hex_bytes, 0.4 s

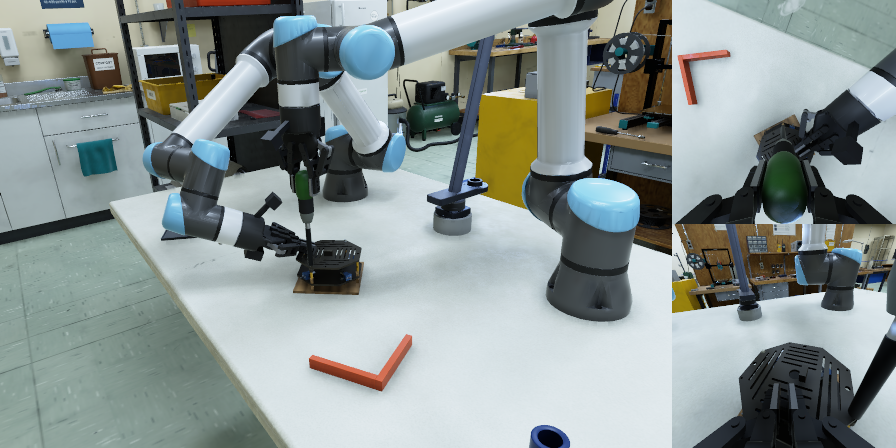R -92 454 979, 88 41 23, 23 5 -97, 8. L -75 289 917, -1 100 0, -82 -1 58, 36. Camera 1295, -2 38 92, 100 5 0

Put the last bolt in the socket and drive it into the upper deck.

800800800800800800E4F800800800800800800B0B
